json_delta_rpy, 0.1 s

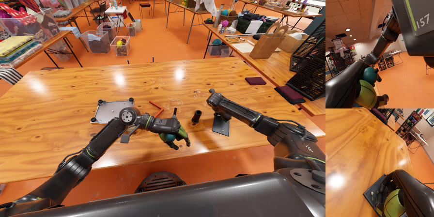R 439 -439 -3, 0 0 -100, -17 -99 0, 0, tips 18 40 105, 20 54 106, 7 44 66, -10 42 59, -21 40 53. L 229 -100 206, -47 -52 -71, 6 79 -61, 21, tips 15 -22 125, 15 -72 125, 6 -44 74, -9 -37 71, -21 -33 68. Base. Head -8 52. Camera 97 -11 612, 61 -8 -79, -14 -99 0

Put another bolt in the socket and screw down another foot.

{"right": {"position": {"x": -0.1, "y": -0.3, "z": 1.3}, "rotation": {"roll": 0.3, "pitch": 0.1, "yaw": 0.2}, "thumb": {"thumb_x": 0.3, "thumb_y": 1.4, "thumb_z": -1.1}, "middle": {"middle_x": 0.0, "middle_y": 0.1, "middle_z": -1.4}, "little": {"little_x": 0.0, "little_y": 1.0, "little_z": -1.3}}}
